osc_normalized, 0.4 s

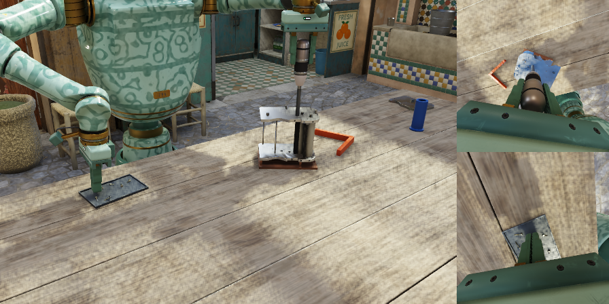R 430 -331 26, 0 -8 -100, -100 5 0, 2. L 577 204 305, 0 0 -100, -50 -87 0, 35. Base. Camera 1385 -598 553, -74 52 -42, 57 82 0

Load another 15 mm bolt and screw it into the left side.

[0.051, 0.309, 0.233, 0.195, 0.081, 0.106, 1.00, 0.000, 0.000, 0.000, 0.000, 0.000, 0.000, 0.99, 0.000, 0.000, 0.000]
